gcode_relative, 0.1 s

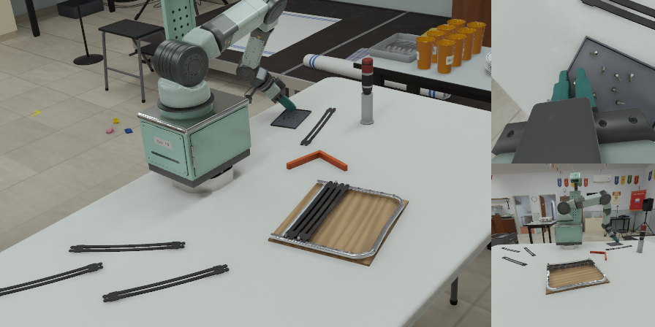R -77 525 21, 39 51 -77, 79 -61 0, 12. Camera 1361 -1194 1006, -62 63 -47, 74 67 -8

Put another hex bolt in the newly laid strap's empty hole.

G91 G1 X0.0 Y0.0 Z0.0 A0.0 B0.0 C0.0 S7.1
